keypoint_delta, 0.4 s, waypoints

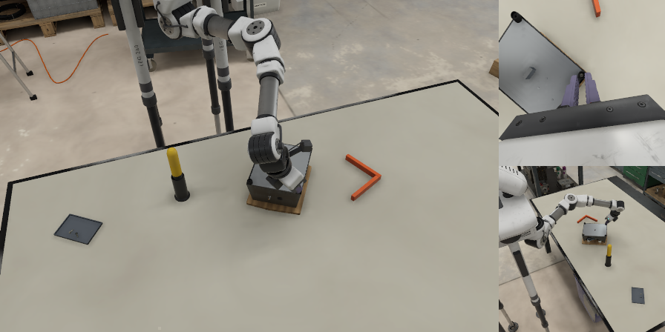R 95 833 730, 38 89 26, 60 -3 -80, 13. Base. Camera 954, -3 72 70, 100 4 0

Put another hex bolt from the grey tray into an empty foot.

R449474481460515484468515491 B500500500
